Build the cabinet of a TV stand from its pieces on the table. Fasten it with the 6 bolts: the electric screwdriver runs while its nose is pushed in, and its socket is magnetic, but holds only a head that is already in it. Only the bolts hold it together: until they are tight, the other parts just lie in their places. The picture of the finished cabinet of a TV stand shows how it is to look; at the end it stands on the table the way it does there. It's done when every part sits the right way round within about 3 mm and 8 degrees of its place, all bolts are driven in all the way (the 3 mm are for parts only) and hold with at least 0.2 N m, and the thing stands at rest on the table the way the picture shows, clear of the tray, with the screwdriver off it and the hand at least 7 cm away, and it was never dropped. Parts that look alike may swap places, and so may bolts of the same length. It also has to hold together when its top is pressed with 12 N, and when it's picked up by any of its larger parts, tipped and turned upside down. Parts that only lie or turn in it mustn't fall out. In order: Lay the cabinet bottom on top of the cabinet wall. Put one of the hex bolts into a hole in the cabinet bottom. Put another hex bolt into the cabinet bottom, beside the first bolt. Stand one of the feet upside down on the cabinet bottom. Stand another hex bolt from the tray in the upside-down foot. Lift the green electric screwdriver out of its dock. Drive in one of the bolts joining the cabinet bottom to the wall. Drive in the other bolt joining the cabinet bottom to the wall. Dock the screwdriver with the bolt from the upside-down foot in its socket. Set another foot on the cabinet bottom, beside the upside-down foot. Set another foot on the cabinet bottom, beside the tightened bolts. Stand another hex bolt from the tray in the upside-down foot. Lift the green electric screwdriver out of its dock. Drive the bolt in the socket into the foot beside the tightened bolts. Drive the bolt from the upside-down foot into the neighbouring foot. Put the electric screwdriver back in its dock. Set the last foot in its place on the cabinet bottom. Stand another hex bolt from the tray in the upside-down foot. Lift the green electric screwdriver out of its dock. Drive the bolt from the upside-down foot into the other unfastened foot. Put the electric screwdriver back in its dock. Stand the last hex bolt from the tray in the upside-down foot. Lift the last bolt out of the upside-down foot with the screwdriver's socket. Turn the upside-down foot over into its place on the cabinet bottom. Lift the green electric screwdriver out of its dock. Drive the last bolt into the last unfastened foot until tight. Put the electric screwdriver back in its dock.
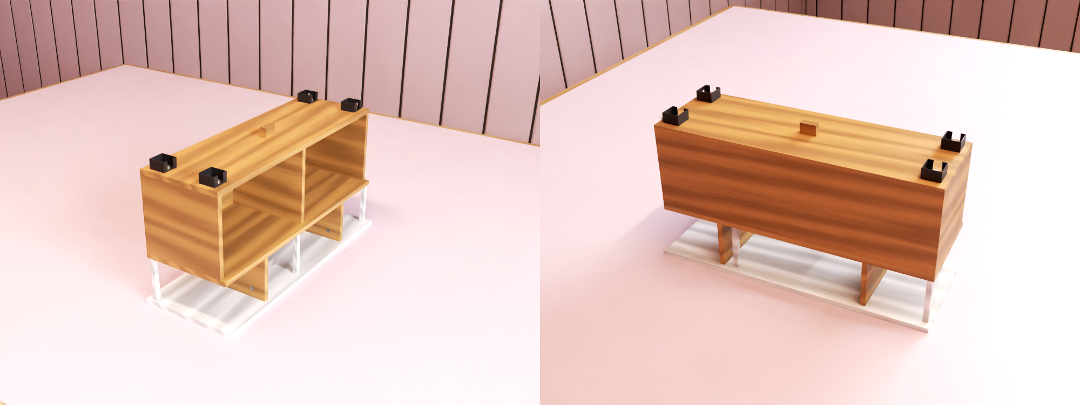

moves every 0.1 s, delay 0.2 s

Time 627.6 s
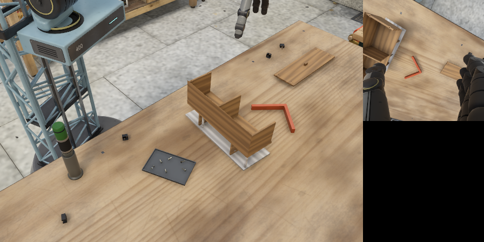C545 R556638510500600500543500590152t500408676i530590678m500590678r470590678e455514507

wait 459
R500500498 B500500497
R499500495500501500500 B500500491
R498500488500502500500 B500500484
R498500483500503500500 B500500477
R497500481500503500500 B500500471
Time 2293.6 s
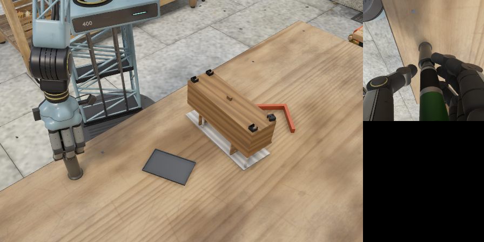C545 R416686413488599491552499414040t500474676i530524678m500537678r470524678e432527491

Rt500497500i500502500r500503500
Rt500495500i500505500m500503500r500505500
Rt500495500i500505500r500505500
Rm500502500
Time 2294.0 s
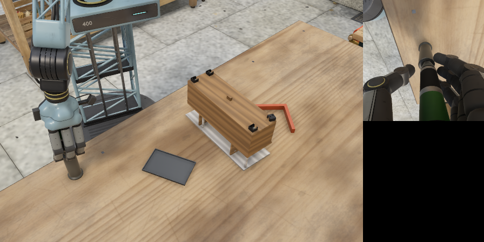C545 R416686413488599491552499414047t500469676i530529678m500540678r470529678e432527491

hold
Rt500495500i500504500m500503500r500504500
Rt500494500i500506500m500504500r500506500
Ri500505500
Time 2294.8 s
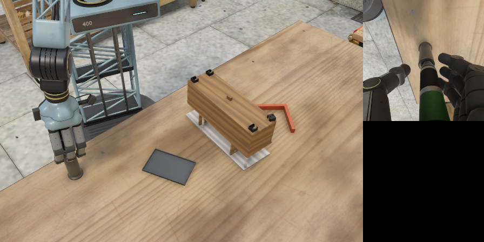C545 R416686413488599491552499414062t500460676i530538678m500545678r470538678e432527491

R500482501m500497500
R499468501m500497500
R499460500m500497500
R499455499m500497500
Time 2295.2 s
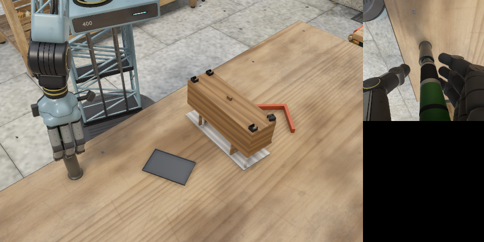C545 R416679413488599491552498414059t500459676i530538678m500542678r470539678e431524495

R500456500
R500461500
R500467500
R500476499
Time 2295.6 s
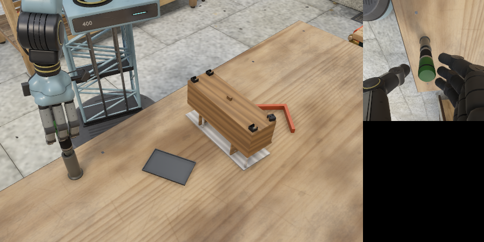C545 R416662413488599491552498414057t500459676i530538678m500539678r470539678e429516506

R500483499
R500491500
hold
hold
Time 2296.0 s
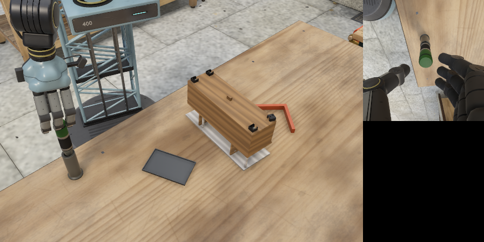C545 R416654413488599491552498414057t500459676i530538678m500539678r470539678e428514510

hold
hold
hold
hold
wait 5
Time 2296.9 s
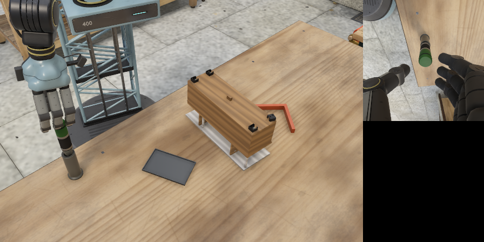C545 R416654413488599491552499414057t500459676i530538678m500539678r470539678e428514510

hold
hold
hold
hold
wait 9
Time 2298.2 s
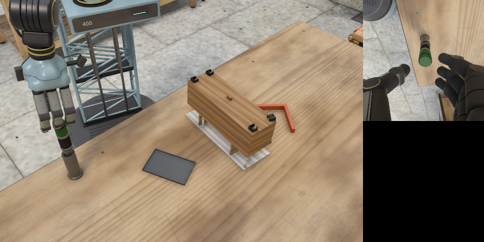C545 R416654413488599491552499414057t500459676i530538678m500539678r470539678e428514510

hold
hold
hold
hold
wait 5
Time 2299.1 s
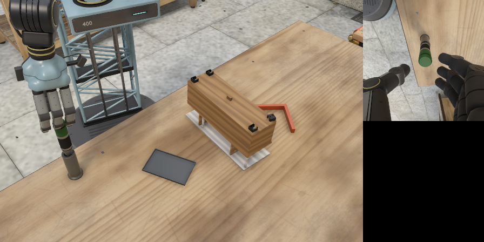C545 R416654413488599491552499414057t500459676i530538678m500539678r470539678e428514510

hold
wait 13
R501495500
R501485500
R501479500
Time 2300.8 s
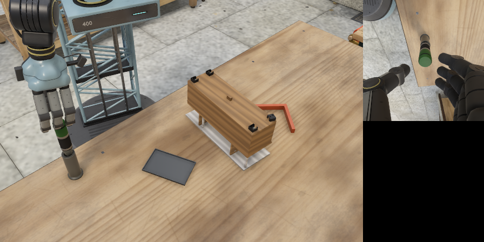C545 R416654413488599491552499414057t500459676i530538678m500539678r470539678e428514510

R500480501
R500487501
hold
hold
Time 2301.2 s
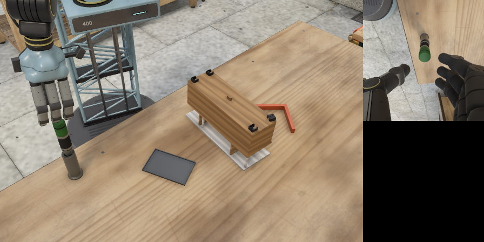C545 R416646413488599491552498414057t500459676i530538678m500539678r470539678e427511514

hold
R500500500
hold
hold
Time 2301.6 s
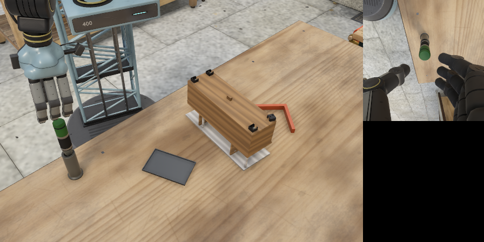C545 R416646413488599491552499414057t500459676i530538678m500539678r470539678e427511514

Rt500498500i500504501m500501500r500503501
Rt500486504i500524503m500513503r500523503
Rt500468505i500546500m500531504r500546500
Rt500456501i500565489m500542501r500566489
Rt500460497i500557482m500539497r500557482
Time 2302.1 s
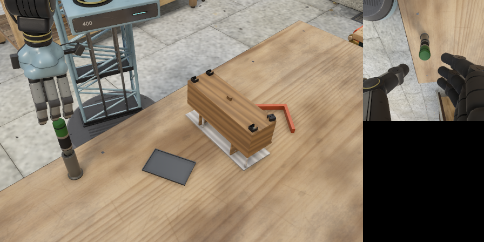C545 R416646413488599491552499414080t500448679i530559682m500551681r470559682e427511514

Rt500475495i500536484r500536484
Rt500487496i500521487r500517489
Rt500492497i500513490r500512491
Rt500495498r500509492
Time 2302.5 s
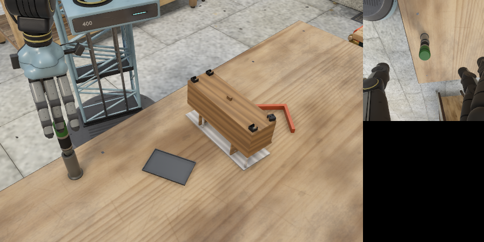C545 R416646413488599491552499414152t500413678i530614665m500588679r470614666e427511514

Rt500497499
hold
hold
hold
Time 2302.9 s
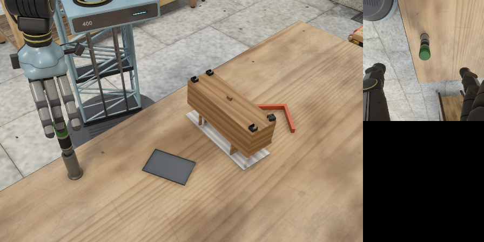C545 R416646413488599491552499414152t500407676i530624657m500590679r470624657e427511514

hold
hold
hold
hold
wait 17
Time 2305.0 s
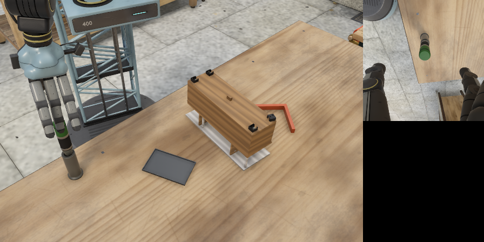C545 R416646413488599491552499414152t500407676i530624657m500590679r470624657e427511514

hold
hold
hold
hold
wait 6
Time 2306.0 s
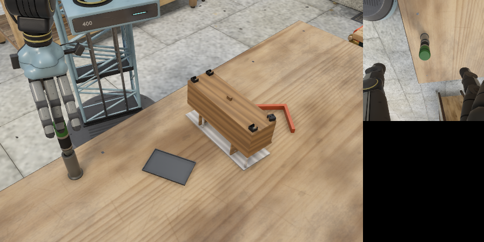C545 R416646413488599491552499414152t500407676i530624657m500590679r470624657e427511514

hold
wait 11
R500499500t500503500m500499499
R503497500t500506500m500495499
R509495501t500509500m500492499
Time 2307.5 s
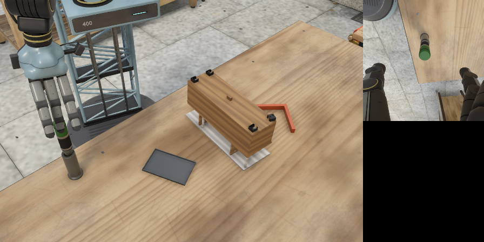C545 R416645413488599491552499414152t500407676i530624657m500590679r470624657e427511515

R522497503t500510500m500490500
R534501505t500511500m500490500
R544504506500501499500t500509500m500489500
R548506505t500507500m500489500
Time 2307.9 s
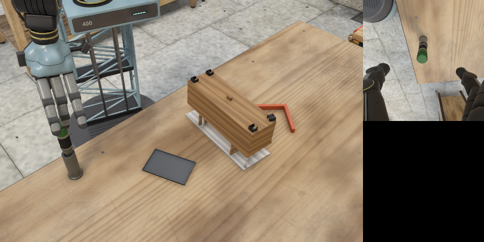C545 R425645414488599491552498414136t500419676i530624657m500578678r470624657e430511516

R550507506501502499500t500506500m500489500
R550507506501502499500t500506500m500489500
R549505507501502498500t500507499m500488500
R548504507500502498500t500508499m500488500
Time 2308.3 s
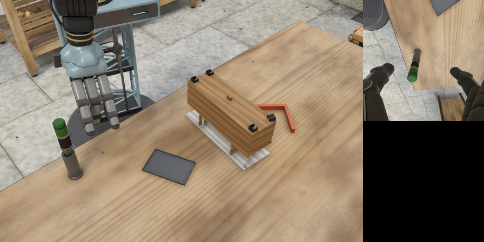C545 R445647417489599492549499413115t500427677i530624657m500565678r470624657e437512516

R548505506500502498500t500508499m500488500
R548506506501502498500t500508500m500488500
R548505506501503498500t500509500m500488495
R548505506500503498500t500509500m500488489
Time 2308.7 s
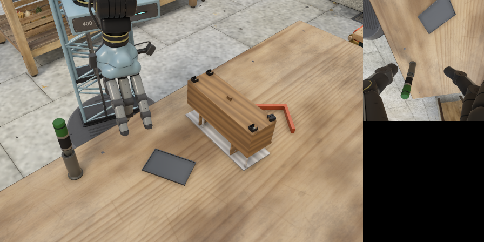C545 R464649419491599493546498411093t500435676i530624657m500551678r470624657e444514515

R548507507500502498500t500510500m500489485
R548508507501502498500t500510500m500490487e522509499
R547507507501502498500t500510499m500490492
R547507507500503498500t500510494m500490496
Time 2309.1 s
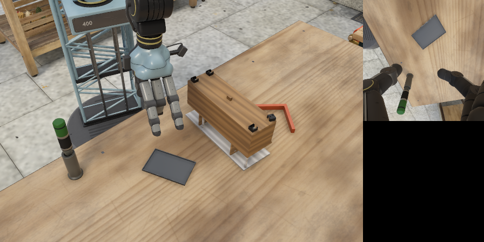C545 R484652421493600494543498410067t500445676i530624657m500536664r470624657e453517514

R547507506500503498500t500511489m500491499
R547508507500502498500t500511485
R548508506501502498500t500511487m500495500
R549508506501502498500t500510491m500496500
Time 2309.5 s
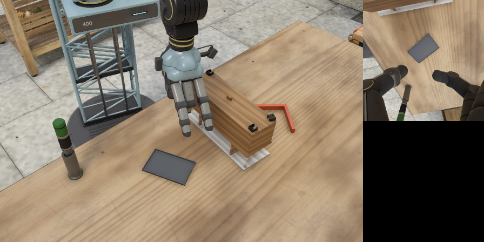C545 R504655424495600495539497408043t500459667i530624657m500525660r470624657e462522513

R549507505500503498500t500508496
R549507505500503498500t500506499
R549506506500502497500t500505501
R548507506500502497500t500506501
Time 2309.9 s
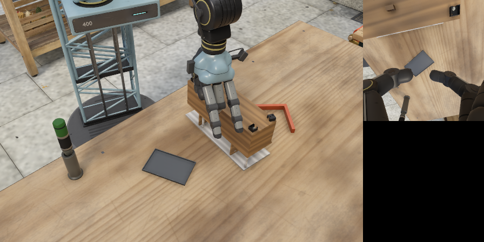C545 R524658426497600496536498407029t500469657i530624657m500522660r470624657e472528511

R549507508500503498500
R549506508500503498500t500501500
R550507508500502498500t500502499i500498502m500494498r500499501
R548507507500501498500t500505497i500493506m500489495r500497503
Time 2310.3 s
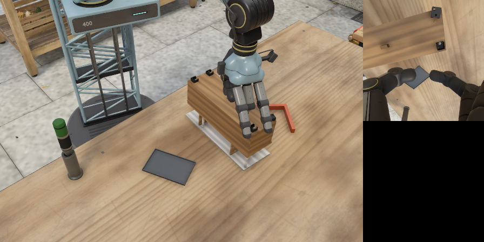C545 R542660429499600497532497405024t500474658i530624657m500521660r470624657e479533510

R547508507500501498500t500508496m500486493r500494505
R543509507t500501501i500502498m500504502r500501499
R533511505500501499500t500499502m500509504r500503498
R523511503r500504497
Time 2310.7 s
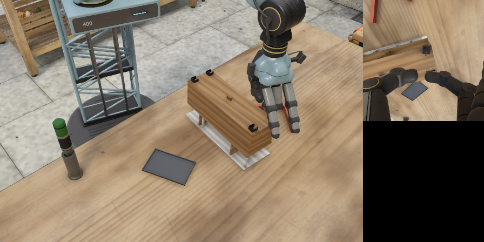C545 R564664432501600497530497405008t500479656i530619662m500511655r470620660e491544509

R512510501
R504508500
R500505500
hold
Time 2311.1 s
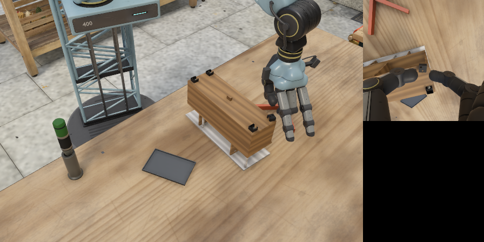C545 R570668432501600497530497405020t500477658i530624657m500521660r470624657e495549508

hold
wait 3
R500500500
hold
hold
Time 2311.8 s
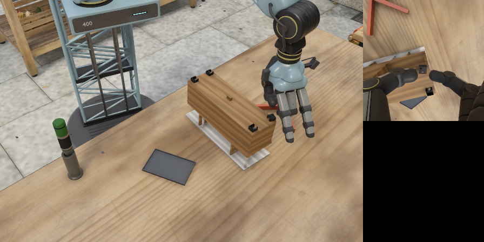C545 R570669432501600497530497405021t500477658i530624657m500521660r470624657e495549508

hold
hold
hold
hold
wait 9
